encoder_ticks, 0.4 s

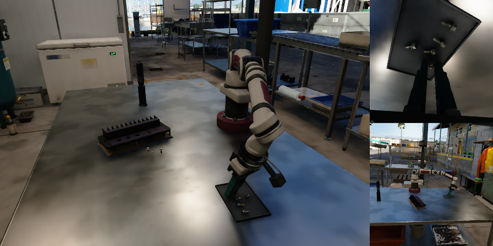R joints -68 79 31 -47 105 110, 239 446 21, 12 -36 -93, 95 31 0, 11. Camera 518 965 480, -25 -88 -40, -96 29 -2
1269,2950,2402,1513,3243,3303,11

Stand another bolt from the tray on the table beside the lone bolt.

1295,2797,2654,1589,3072,3405,8
